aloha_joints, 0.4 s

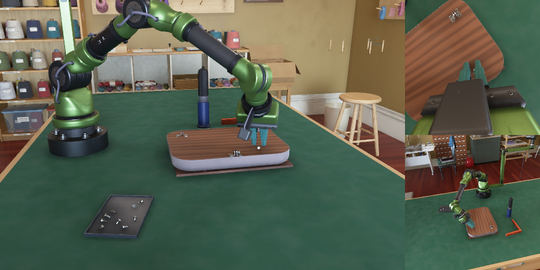R joints 38 53 1 68 11 85 -143, 486 -215 65, 24 53 -81, 91 -41 0, 14. Camera 200 -1078 375, 15 94 -32, 99 -16 -1
[0.656, 0.930, 0.010, 1.182, 0.196, 1.487, -2.495, 0.15]

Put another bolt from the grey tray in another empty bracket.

[0.840, 1.124, 0.138, 1.032, 0.270, 1.784, -2.753, 0.15]
